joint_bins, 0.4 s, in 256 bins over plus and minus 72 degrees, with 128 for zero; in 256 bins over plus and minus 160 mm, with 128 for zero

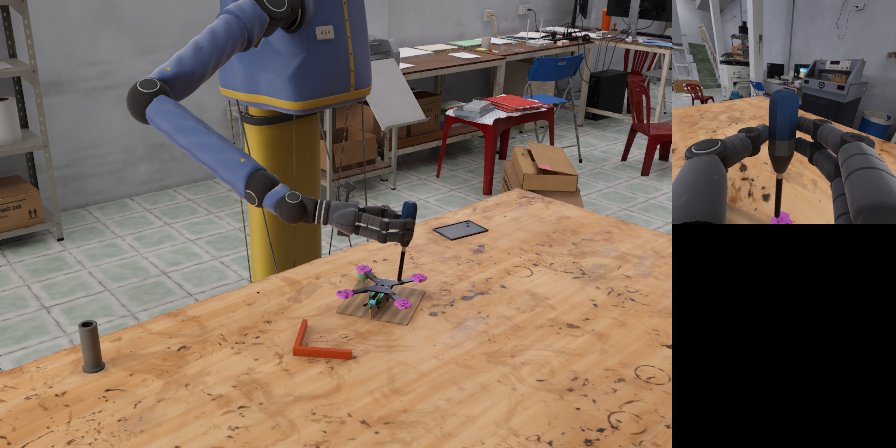R joints 36 68 -57 84 3 29 157, 906 -503 250, 75 65 -12, 66 -75 1, 28, tips 0 -28 177, 15 22 178, -15 22 178. Torso joints 806. Base. Camera 1925 -1695 893, -67 64 -38, 69 72 0

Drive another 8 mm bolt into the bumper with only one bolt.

118 124 131 128 146 120 130 22 128 128 128 128 128 128 128 128 128 129 128 128 128
